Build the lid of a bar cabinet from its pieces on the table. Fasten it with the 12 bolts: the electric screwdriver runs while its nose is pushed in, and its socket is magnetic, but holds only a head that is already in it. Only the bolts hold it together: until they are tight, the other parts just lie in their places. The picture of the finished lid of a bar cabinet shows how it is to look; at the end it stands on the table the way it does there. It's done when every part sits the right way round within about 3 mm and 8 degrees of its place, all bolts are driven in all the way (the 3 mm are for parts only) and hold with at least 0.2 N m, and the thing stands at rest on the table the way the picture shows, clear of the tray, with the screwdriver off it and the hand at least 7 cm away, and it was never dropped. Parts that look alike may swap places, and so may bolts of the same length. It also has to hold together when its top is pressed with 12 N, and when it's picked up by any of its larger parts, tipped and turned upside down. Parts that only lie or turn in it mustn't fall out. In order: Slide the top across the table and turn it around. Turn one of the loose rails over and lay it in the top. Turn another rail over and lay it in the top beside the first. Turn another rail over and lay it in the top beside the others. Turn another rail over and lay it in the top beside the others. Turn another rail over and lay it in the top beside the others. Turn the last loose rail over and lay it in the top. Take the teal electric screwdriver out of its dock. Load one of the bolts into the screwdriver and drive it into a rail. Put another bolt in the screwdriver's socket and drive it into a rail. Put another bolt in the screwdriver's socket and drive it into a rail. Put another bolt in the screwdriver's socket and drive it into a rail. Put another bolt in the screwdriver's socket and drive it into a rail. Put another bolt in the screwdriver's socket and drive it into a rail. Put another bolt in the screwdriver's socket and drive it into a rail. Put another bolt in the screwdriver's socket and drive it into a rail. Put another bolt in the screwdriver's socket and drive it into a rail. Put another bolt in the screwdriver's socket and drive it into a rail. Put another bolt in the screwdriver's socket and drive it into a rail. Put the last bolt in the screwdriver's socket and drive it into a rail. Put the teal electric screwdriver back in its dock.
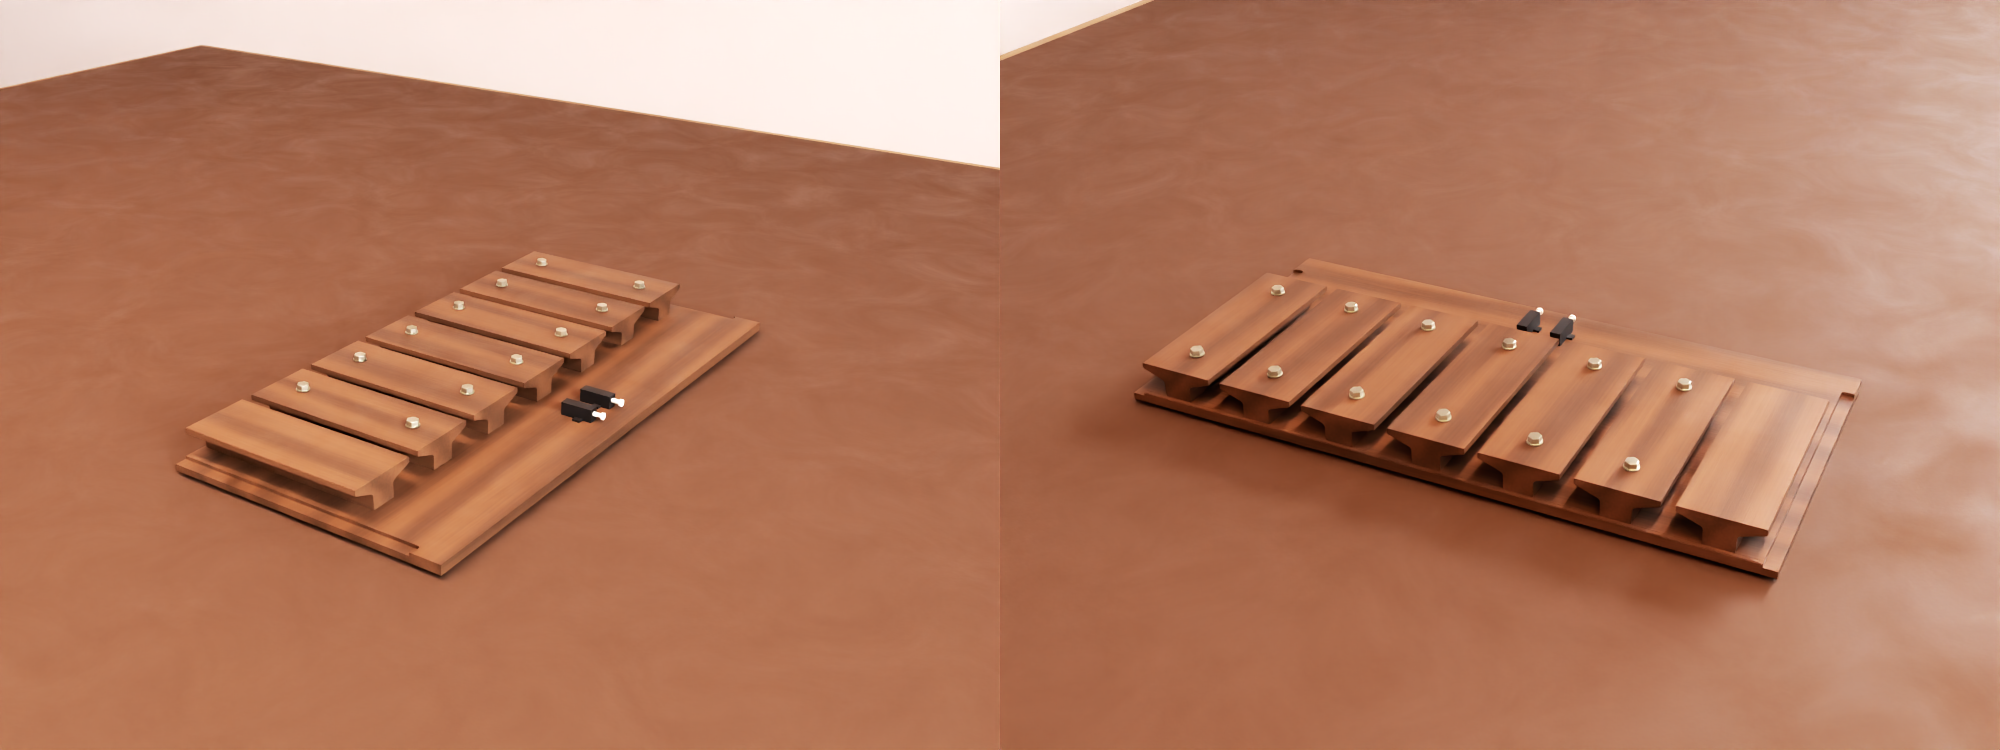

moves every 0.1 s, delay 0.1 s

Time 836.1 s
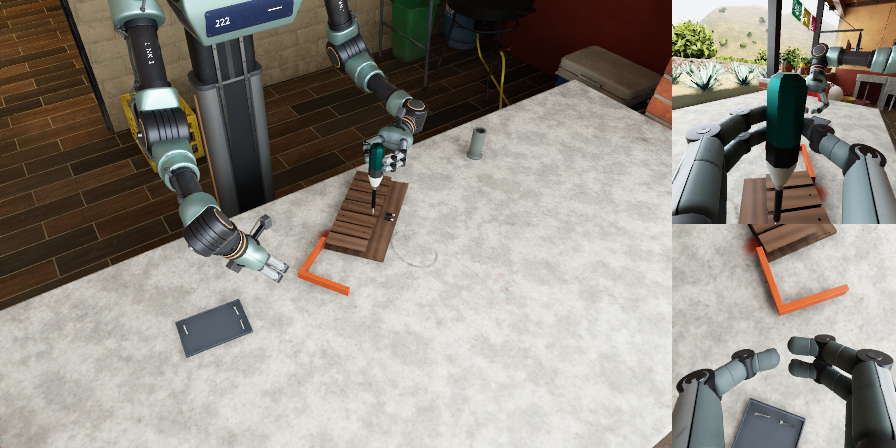C545 R464716430535588533581489443007t500488630i512511631m488511631e407661482 L524691492455495411411498546027t500523645i512479647m488478646e507677609

R484503479476464504500
R483504477477463506500
R482505476479462508500
R481508474482462510500
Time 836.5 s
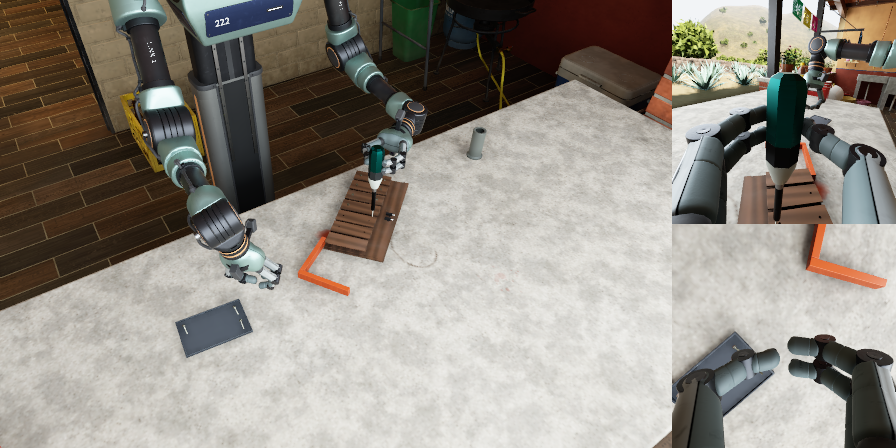C545 R457718420514598516599486495007t500488630i512511631m488511631e410660482 L524691492454495411411498546027t500523645i512479647m488478646e507677609

R480510473484463511500
R482513476488470510500
R484516480491477508500
R490515488495487505500
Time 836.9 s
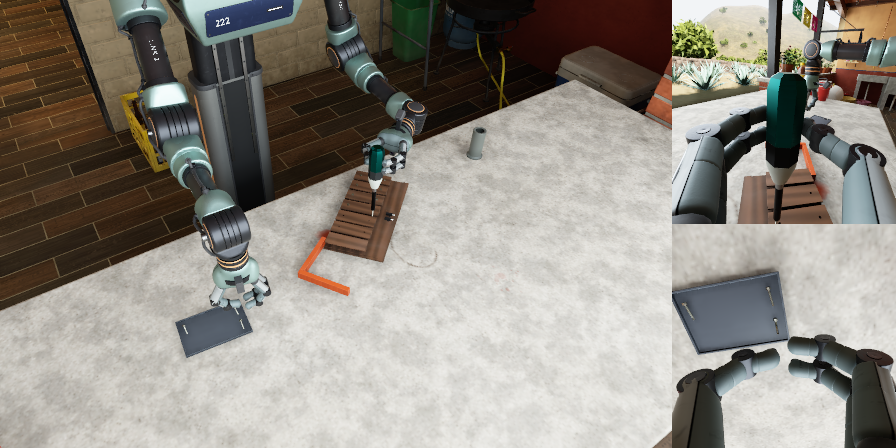C545 R449724409497600501592503539007t500488630i512511631m488511631e413657480 L524691492454495411411498546027t500523645i512479647m488478646e507677609

R496512496
R500506501
hold
hold
